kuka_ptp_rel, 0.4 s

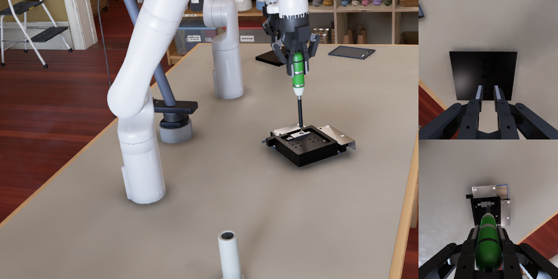R joints 14 30 -46 89 24 72 66, 395 -25 244, 2 -2 -100, 76 64 0, 31. L joints -93 30 -20 120 18 33 91, 135 682 82, 0 0 -100, -51 -86 0, 20. Camera 810 -1582 851, -36 82 -44, 93 35 -12

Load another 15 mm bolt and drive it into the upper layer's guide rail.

R: PTP_REL {A1 0.06, A2 0.19, A3 0.11, A4 0.32, A5 0.16, A6 -0.46, A7 -0.15}
R: GRIP(0.4)
